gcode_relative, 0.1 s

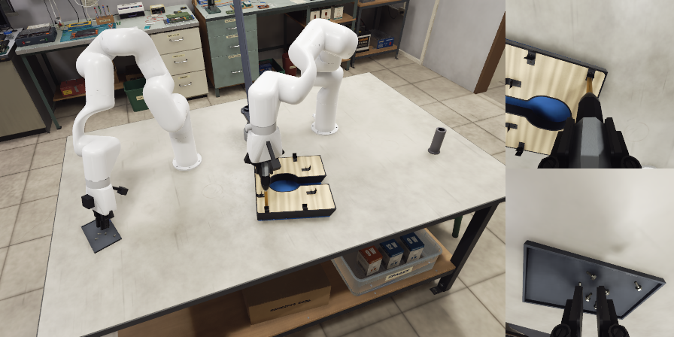R 332 -671 45, 18 -22 -96, 77 63 0, 14. L 479 -118 225, -2 0 -100, 0 -100 0, 29. Camera 1276 -384 923, -74 21 -64, 32 95 -6

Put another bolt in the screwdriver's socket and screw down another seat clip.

T1 G91 G1 X-0.6 Y0.9 Z-0.2 A-0.1 B-0.3 C0.2 S13.7
T2 G91 G1 X0.0 Y0.0 Z0.0 A0.0 B0.0 C0.0 S0.9
